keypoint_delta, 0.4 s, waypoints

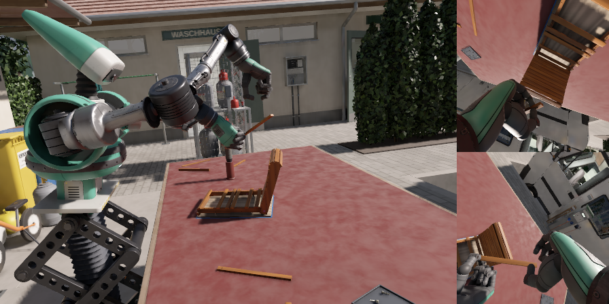R 89 77 1026, -1 99 -15, 91 7 42, 13, tips 17 28 107, 17 67 108, 6 43 74, -10 40 66, -21 39 60. L 35 206 1094, 74 21 64, -25 -80 55, 0, tips 17 -36 106, 19 -52 108, 7 -45 63, -10 -43 56, -22 -42 51. Base. Camera 481, -2 22 97, 100 9 0

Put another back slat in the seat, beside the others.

R508548546506500491501500499t500500499i500500500m500500499r500500500l500500500 L492515485506482497505484500t501496499i501504498m500500500r500500500l501501501 B500500500
